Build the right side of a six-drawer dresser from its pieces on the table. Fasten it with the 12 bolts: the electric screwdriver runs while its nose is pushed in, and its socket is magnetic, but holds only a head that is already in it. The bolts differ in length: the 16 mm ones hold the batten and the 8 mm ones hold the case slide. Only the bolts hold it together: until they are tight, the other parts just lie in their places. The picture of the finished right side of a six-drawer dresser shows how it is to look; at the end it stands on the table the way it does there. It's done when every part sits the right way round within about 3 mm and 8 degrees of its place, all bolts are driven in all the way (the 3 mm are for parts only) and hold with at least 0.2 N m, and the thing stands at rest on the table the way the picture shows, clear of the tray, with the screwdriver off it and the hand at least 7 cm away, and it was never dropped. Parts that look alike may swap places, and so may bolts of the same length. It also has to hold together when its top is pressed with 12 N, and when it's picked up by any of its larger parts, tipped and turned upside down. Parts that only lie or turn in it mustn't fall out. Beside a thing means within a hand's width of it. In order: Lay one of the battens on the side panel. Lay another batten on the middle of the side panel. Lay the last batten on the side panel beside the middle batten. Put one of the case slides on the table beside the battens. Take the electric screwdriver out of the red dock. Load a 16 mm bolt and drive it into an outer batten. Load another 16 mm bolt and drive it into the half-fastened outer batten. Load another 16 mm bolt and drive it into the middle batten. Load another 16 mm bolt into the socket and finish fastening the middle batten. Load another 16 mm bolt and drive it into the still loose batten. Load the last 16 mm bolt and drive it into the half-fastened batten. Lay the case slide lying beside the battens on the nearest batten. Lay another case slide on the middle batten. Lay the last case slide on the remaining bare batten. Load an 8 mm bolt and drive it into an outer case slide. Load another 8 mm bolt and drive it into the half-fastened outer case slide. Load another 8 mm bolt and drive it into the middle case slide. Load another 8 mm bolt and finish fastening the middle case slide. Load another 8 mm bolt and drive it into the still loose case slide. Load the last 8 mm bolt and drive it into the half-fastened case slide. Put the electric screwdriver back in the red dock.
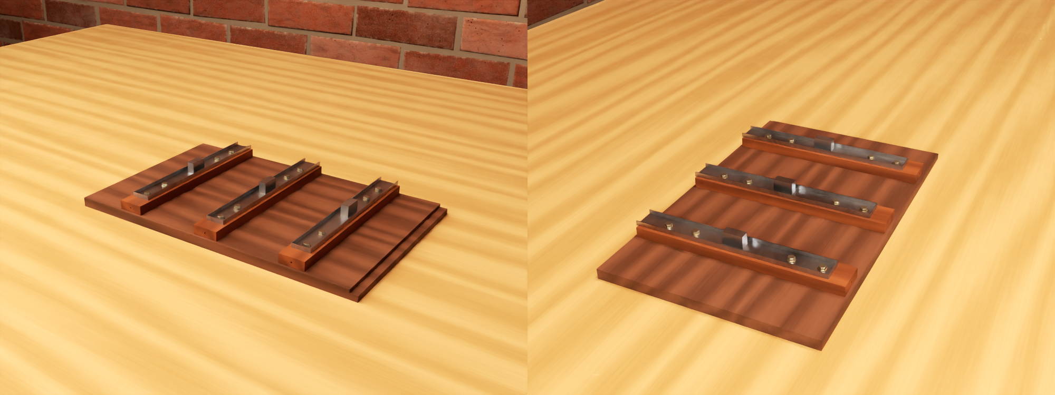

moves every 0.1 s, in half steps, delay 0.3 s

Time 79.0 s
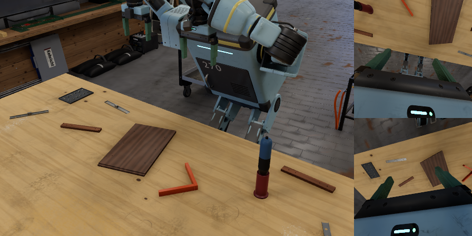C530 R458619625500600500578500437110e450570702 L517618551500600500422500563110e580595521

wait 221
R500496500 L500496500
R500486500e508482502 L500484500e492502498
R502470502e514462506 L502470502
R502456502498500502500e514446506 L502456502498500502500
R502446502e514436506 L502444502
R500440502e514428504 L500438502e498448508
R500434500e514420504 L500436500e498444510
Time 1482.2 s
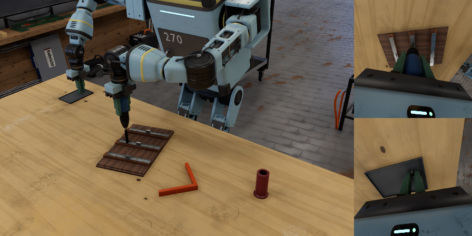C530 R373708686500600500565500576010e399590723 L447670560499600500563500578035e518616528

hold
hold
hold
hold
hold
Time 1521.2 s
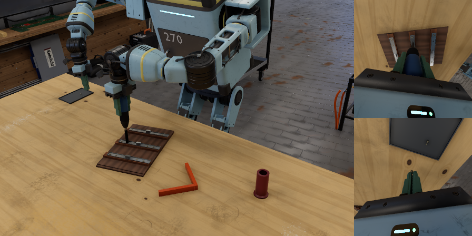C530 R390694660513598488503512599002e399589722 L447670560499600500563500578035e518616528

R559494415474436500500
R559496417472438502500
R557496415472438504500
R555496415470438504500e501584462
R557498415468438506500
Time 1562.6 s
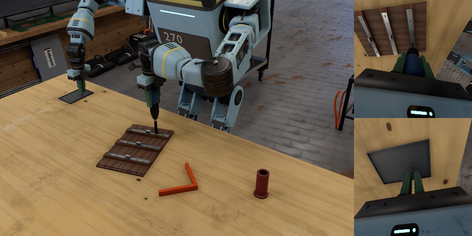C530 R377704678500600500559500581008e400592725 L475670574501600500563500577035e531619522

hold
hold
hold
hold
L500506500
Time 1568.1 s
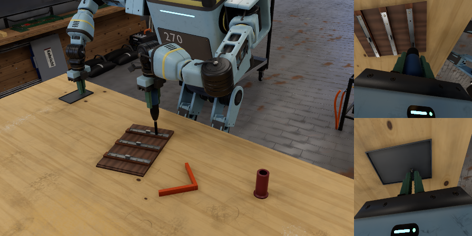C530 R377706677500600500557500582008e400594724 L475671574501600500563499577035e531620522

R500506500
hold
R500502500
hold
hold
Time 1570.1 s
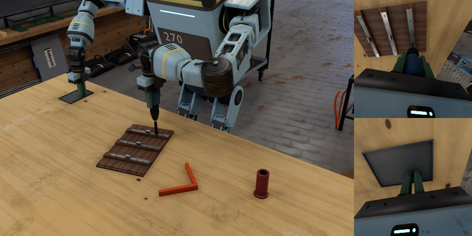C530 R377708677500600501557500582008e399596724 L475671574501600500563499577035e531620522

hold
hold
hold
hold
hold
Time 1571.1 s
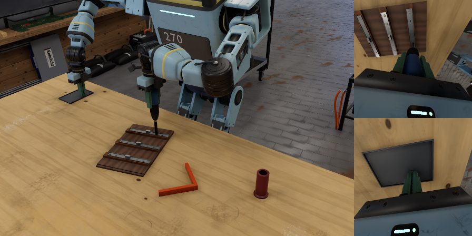C530 R377708678500600501557500582002e399596724 L475671574501600500563499577035e531620522

R500478500
R500490500
L500508500
hold
hold
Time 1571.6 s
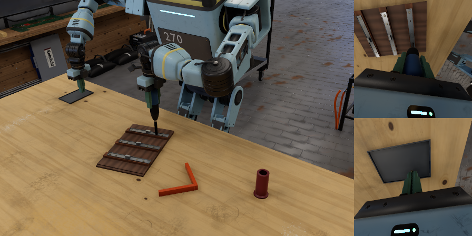C530 R377703678500600501557500582002e400592725 L475671574501600500563500577035e531620522

hold
L500506498
hold
hold
hold
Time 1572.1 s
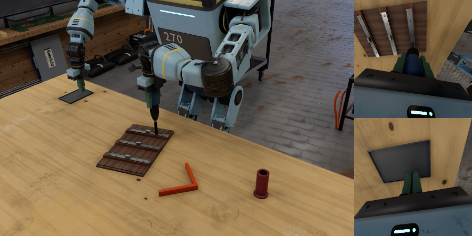C530 R377703678500600501557500582002e400592725 L475671574501600500563500577035e531620522

hold
hold
hold
hold
hold
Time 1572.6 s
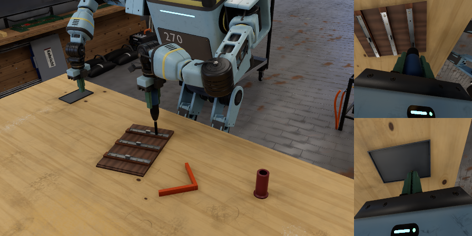C530 R377703678500600501557500582002e400592725 L475671574501600500563500577035e531620522

hold
hold
hold
hold
hold
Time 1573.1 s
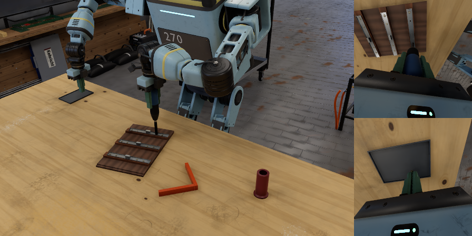C530 R377703678500600501557500582002e400592725 L475671574501600500563500577035e531620522

hold
hold
hold
hold
hold
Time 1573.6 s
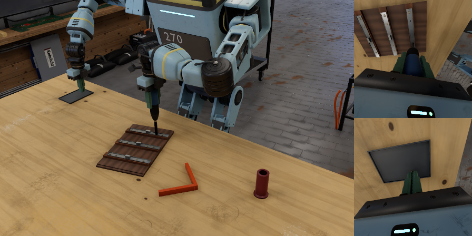C530 R377703678500600501557500582002e400592725 L475671574501600500563500577035e531620522

hold
hold
hold
hold
hold
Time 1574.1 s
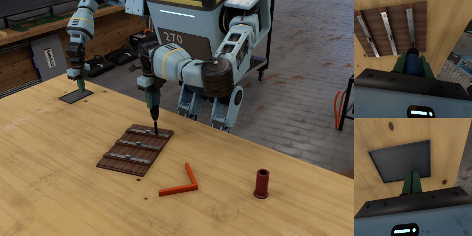C530 R377703678500600501557500582002e400592725 L475671574501600500563500577035e531620522

hold
hold
hold
hold
hold
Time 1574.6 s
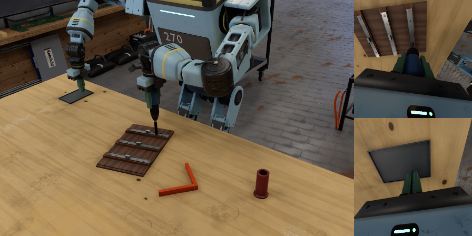C530 R377703678500600501557500582002e400592725 L475671574501600500563500577035e531620522

hold
hold
hold
hold
hold
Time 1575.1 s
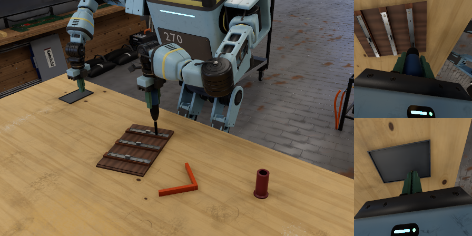C530 R377703678500600501557500582002e400592725 L475671574501600500563500577035e531620522

hold
hold
hold
hold
R500500498
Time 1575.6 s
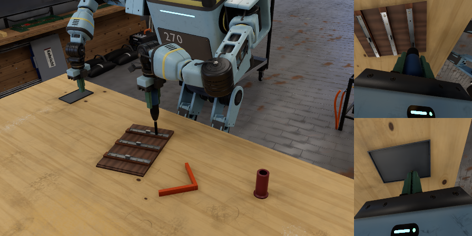C530 R377703678500600501557500582002e400592725 L475671574501600500563500577035e531620522

R502494496498496498500
R508486488498490498500
R516478474498478496500
R529474458496464492500
R541476443492450490500
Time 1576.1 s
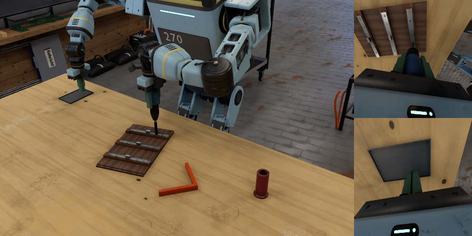C530 R378702676501600500554500584002e400591725 L475671574501600500563500577035e531620522

R551480431490440488500
R553482427488436488500
R553484427486436488500
R553486425484436490500
R555488425482436490500
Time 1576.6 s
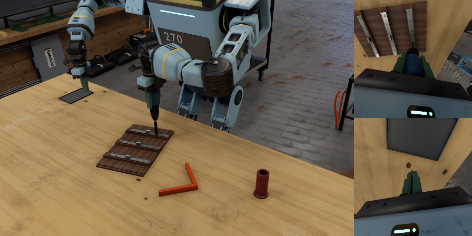C530 R389695661511599495509504600002e399595723 L475671574501600500563500577035e531620522

R559490425482436492500
R559492425480438492500e489556466
R557494425478438492500
R557494425474438494500
R555496427474438494500
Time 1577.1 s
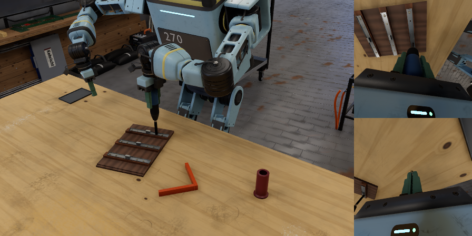C530 R402692642523597490457519588002e397607719 L475671574501600500563500577035e531620522

R553496427472440496500
R553500427470440496500
R553502427468440496500
R553504427468442498500
R553506427466444500500
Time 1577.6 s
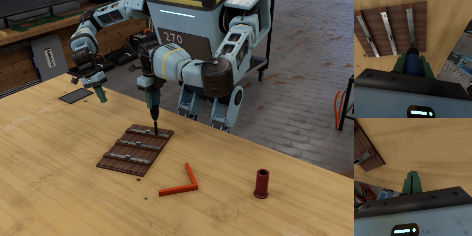C530 R417691621535592484418539542002e394623707 L475671574501600500563500577035e531620522

R555508425464442497500
R555508425462444499500
R557508425460446499500
R557510429460446501500
R553512431458448501500
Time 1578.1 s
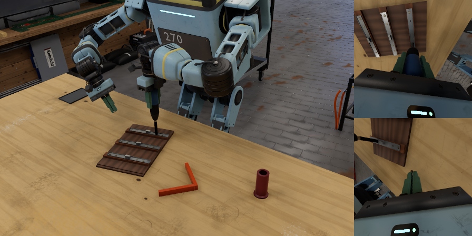C530 R433693599549585478414543473002e397640687 L475671574501600500563500577035e531620522

R553516431458448501500
R553516431458450503500
R551516433458454503500
R543522443462462501500
R533528456470472502500
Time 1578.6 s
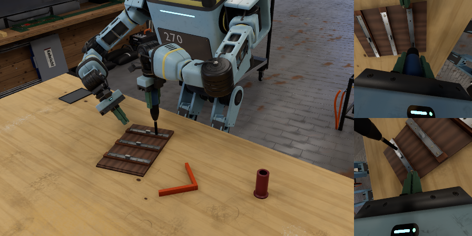C530 R448696579559576474440520423002e403650669 L475671574501600500563500577035e531620522

R518530474482484502500
R508530488492492502500
R502524496
R500516498
R500512500 L500504500
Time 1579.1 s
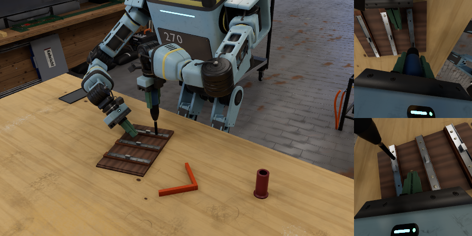C530 R455704569564571471460500409002e409655660 L475671574501600500563500577035e531620522

R500512500 L500500498
L500496498
L500492498
L500488498
L500484498
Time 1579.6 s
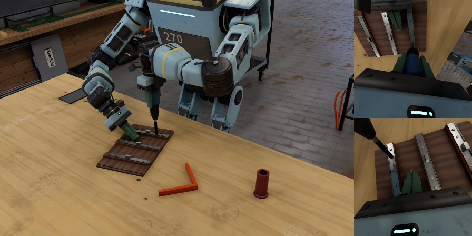C530 R455705568565570471460499408002e410656660 L475670574500600500563500577035e531619522

L500486498
L498492500
hold
hold
hold
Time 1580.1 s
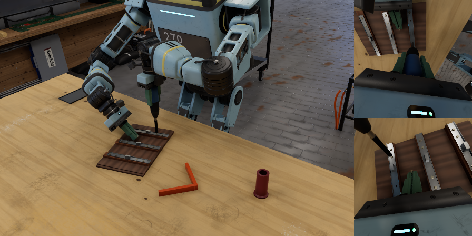C530 R455705568565571471460500408002e410656660 L475668574501600500563500578035e531618522

hold
hold
hold
hold
hold
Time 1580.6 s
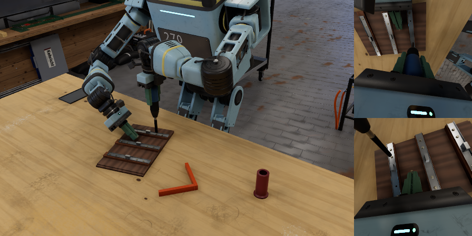C530 R455705568565571471460500408002e410656660 L475668574500600500563500577035e530618522

hold
hold
hold
hold
hold
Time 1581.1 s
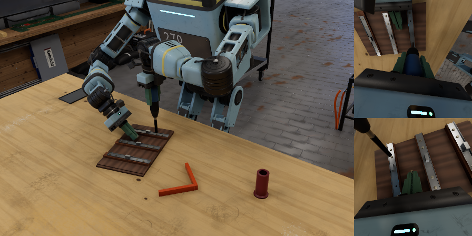C530 R455705568565571471460500408002e410656660 L475668574500600500563500577035e530618522

hold
hold
hold
hold
hold
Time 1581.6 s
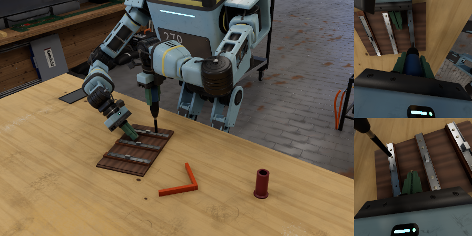C530 R455705568565571471460500408002e410656660 L475668574500600500563500577035e530618522

hold
hold
hold
hold
hold
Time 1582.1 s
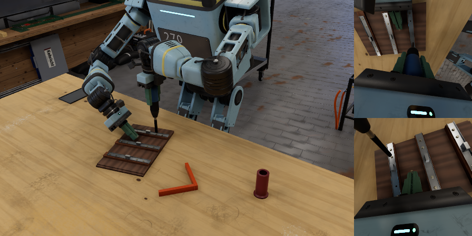C530 R455705568565571471460500408002e410656660 L475668574500600500563500577035e530618522

hold
hold
hold
hold
hold
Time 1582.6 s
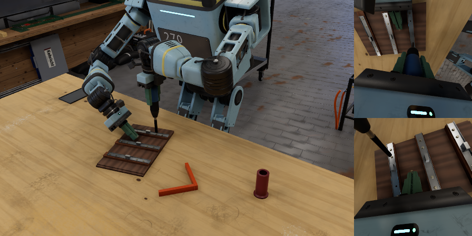C530 R455705568565571471460500408002e410656660 L475668574500600500563500577035e530618522

hold
hold
hold
hold
hold
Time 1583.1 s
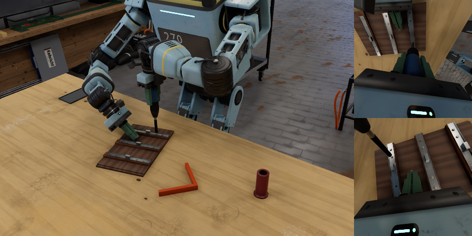C530 R455705568565571471460500408002e410656660 L475668574500600500563500577035e530618522

hold
hold
hold
hold
hold
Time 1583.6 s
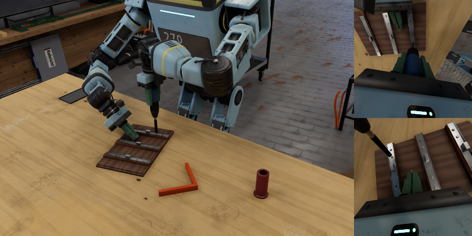C530 R455705568565571471460500408002e410656660 L475668574500600500563500577035e530618522

hold
hold
R500508500 L500492498
R500500500500500500500 L498486498
R498488498498500496500 L494474496500504500500
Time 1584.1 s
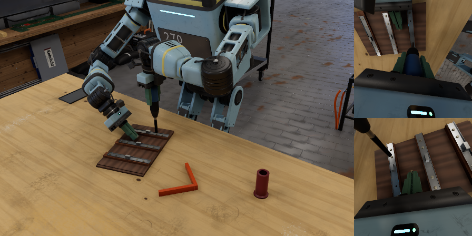C530 R455705568565571471460500408002e410656660 L475668574500600500563500577035e530618522

R496472496496500492500 L486460494500510500500
R494464492494500486500 L474450488500520500500
R494466486492500478500 L458446481500530500500
R494472482488500472500 L444444475500536500500
R494476482486500468500 L436444471500542500500
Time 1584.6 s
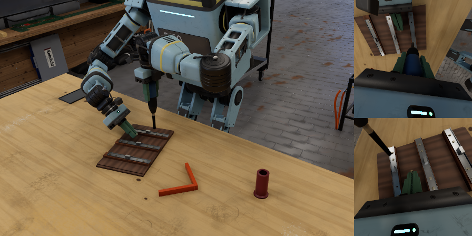C530 R455701568568567470460499408002e409655660 L473661573500600500567500574035e529615521

R492476482486500468500 L436450471500544500500
R490474482486500468500 L440456473500542500500
R492476482488500472500 L450468477500536500500
R494480484490500476500 L464482483500526502500
R494484488492500480500 L480494490500516502500
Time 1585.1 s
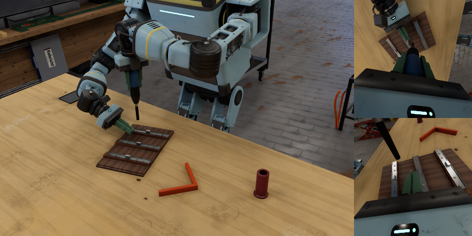C530 R452692562584539463460499408002e413658659 L455646566501600500591499541035e519603525

R496488494496500488500 L492502494
R500492496498500494500 L498504498
R500496498 L500502500
L500500500
L500500500
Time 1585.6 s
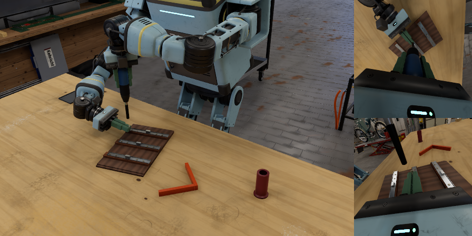C530 R451688560589524461460500408002e416660655 L450645563500600500596500528035e516602526

hold
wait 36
R500498502
R498492506
R498486510500502498500
R498482512
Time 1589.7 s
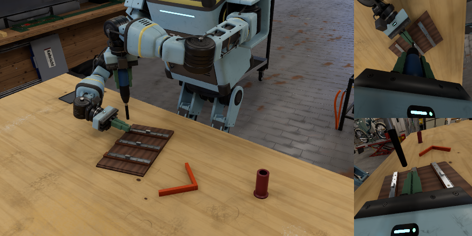C530 R451688560589524461460500408002e416660655 L450645563500600500596500528035e516602526

R498482512
R498484508
R498486504
R500488502
R500492500
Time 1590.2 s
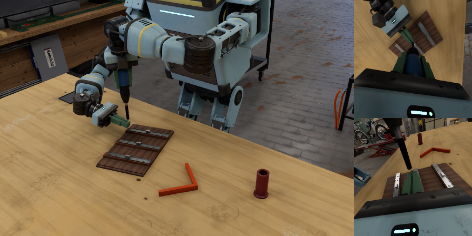C530 R450684562589523460459500409002e414660659 L450645563500600500596500528035e516602526

R500494500
R498494500
R498496498
hold
R502496498
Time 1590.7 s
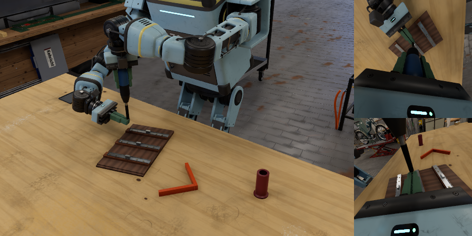C530 R450682562589523460459500409002e414659660 L450645563500600501596499528035e516602526

R504496500
R504496502
R502498504
R498498504
hold
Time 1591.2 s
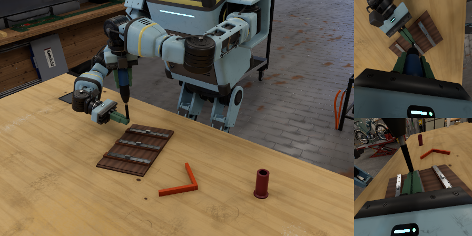C530 R450682562589523460459500409002e414659660 L450645563501600500596499528035e516602527

R496498500
hold
R498496498
R500496498 L502500500498490498500
L500500500498466498500
